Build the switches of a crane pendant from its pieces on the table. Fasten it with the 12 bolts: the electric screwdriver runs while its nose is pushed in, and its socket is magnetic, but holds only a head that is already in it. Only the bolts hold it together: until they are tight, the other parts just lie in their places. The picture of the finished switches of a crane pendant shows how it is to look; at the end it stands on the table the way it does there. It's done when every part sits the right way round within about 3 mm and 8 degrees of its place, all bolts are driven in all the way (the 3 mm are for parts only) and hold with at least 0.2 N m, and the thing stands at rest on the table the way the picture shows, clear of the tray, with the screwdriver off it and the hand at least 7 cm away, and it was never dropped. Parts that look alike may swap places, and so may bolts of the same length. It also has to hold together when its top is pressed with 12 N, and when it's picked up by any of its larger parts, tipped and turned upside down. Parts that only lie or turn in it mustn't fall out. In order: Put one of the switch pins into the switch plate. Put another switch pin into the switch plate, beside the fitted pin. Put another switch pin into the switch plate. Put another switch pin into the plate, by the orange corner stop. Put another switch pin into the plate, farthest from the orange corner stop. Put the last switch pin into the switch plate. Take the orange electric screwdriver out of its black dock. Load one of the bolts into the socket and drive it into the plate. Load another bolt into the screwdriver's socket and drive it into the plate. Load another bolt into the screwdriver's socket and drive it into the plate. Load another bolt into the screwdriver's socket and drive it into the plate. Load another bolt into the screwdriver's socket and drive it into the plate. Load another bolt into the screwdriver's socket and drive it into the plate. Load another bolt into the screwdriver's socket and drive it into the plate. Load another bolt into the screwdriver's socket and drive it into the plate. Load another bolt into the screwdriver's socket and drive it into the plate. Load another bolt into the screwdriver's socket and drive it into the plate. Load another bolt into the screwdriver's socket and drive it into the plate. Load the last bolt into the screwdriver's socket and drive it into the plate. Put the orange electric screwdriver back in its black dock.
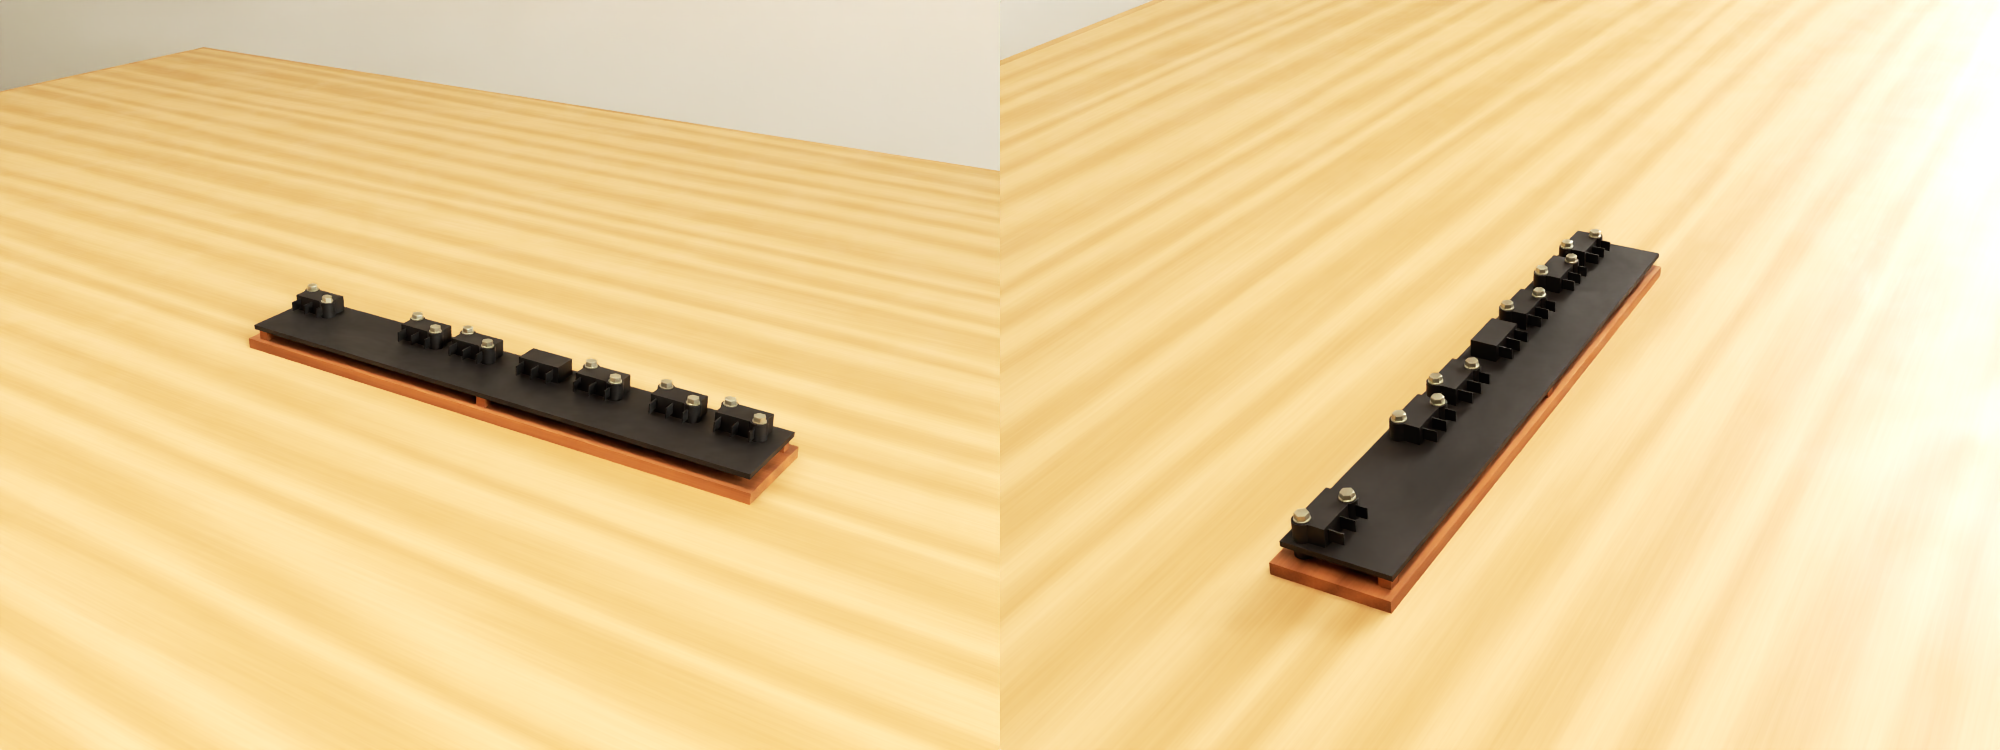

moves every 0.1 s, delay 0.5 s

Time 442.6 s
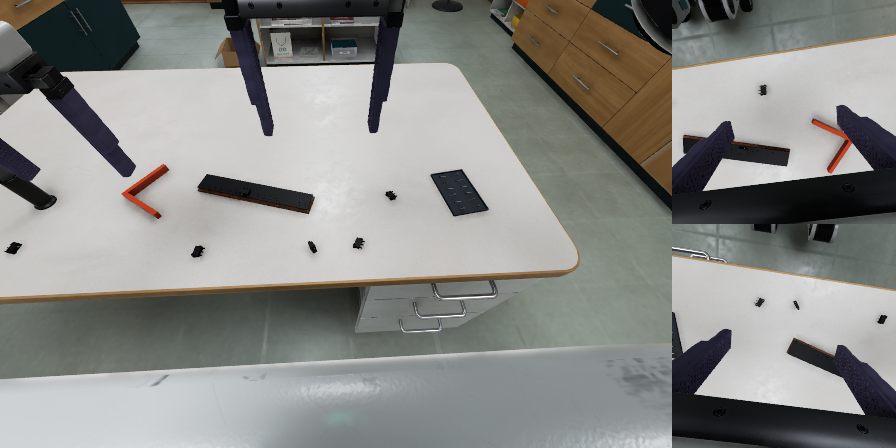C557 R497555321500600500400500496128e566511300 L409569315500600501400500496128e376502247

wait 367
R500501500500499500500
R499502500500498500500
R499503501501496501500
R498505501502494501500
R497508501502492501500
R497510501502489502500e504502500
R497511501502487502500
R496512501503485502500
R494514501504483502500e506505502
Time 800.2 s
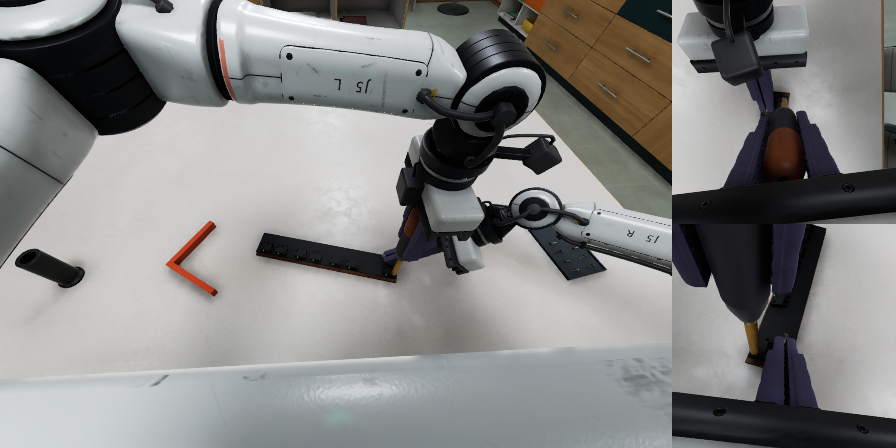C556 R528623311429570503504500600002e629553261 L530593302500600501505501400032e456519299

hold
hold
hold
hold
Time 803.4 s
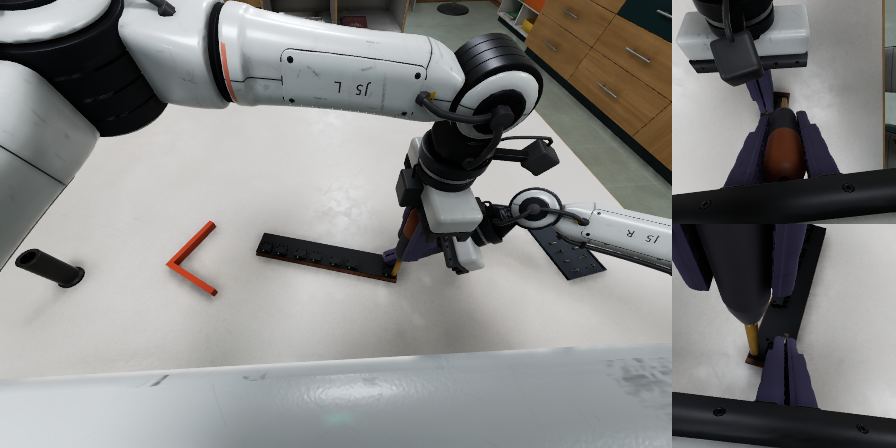C556 R528623311429570503504500600002e629553261 L530594302500600501505501400032e456520299

hold
hold
hold
hold
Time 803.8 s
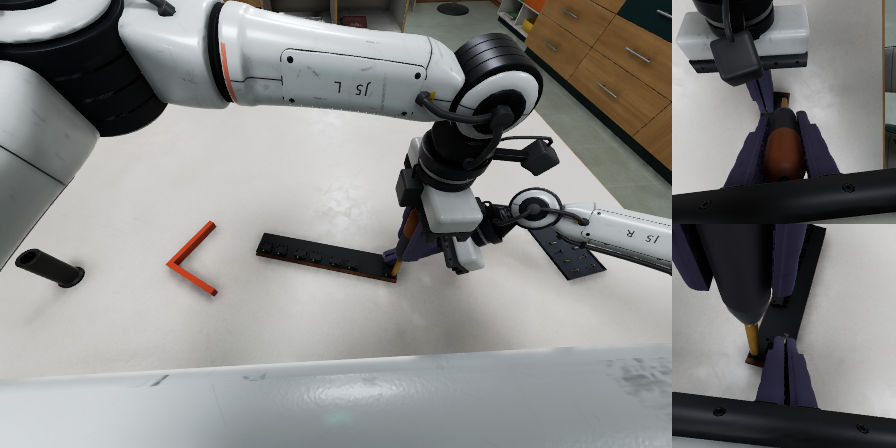C556 R528623311429570503504500600002e629553261 L530594302500600501505501400032e456520299

hold
hold
hold
hold
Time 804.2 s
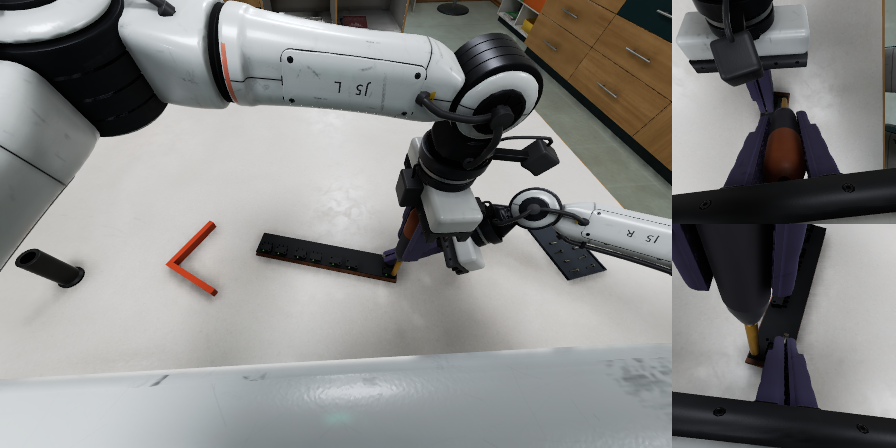C556 R528623311429570503504500600002e629553261 L530594302500600501505501400032e456520299

hold
hold
hold
hold
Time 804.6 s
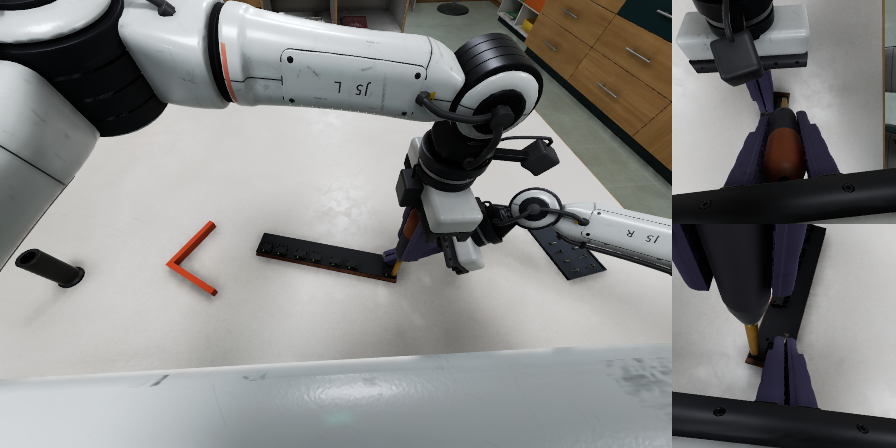C556 R528623311429570503504500600002e629553261 L530594302500600501505501400032e456520299

hold
hold
hold
hold
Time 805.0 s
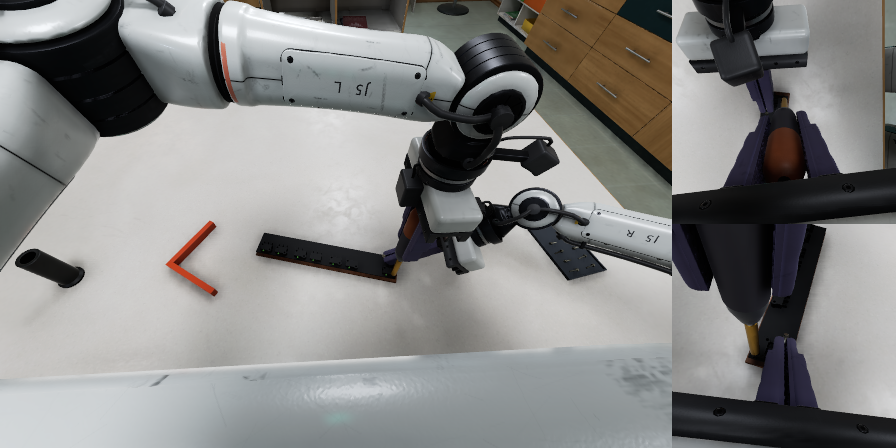C556 R528623311429570503504500600002e629553261 L530594302500600501505501400032e456520299

hold
hold
hold
hold
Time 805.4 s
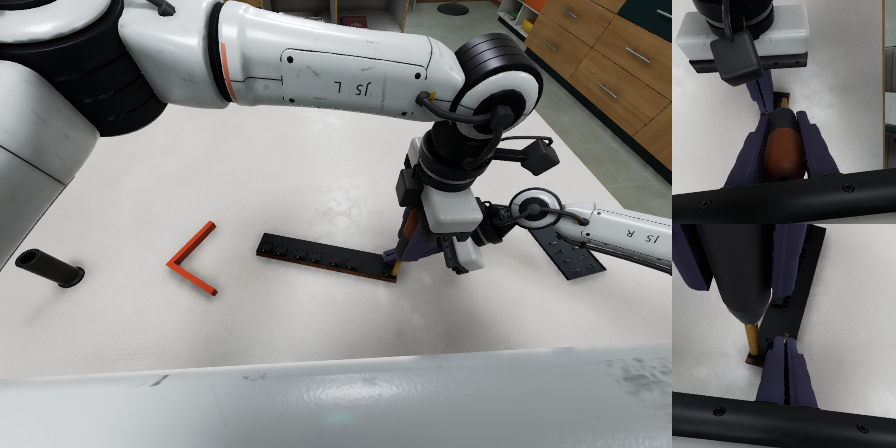C556 R528623311429570503504500600002e629553261 L530594302500600501505501400032e456520299

hold
hold
hold
hold
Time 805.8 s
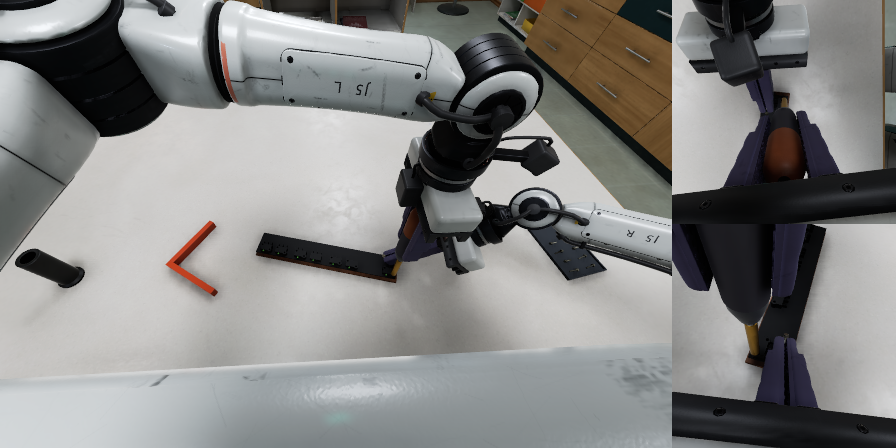C556 R528623311429570503504500600002e629553261 L530594302500600501505501400032e456520299

hold
hold
hold
hold
